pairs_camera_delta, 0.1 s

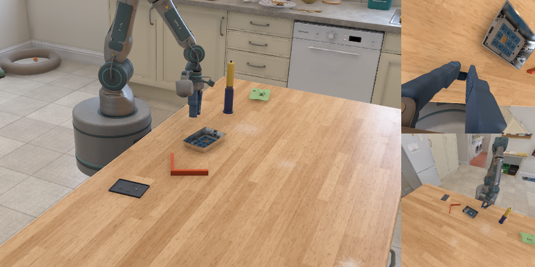R -29 -79 2090, -1 98 19, -37 17 -91, 17. Base. Camera 914, 3 -90 -44

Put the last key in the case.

position x=+10 y=+25 z=-51 rotation rx=-1.7 ry=+4.6 rz=+1.9 grip=-1
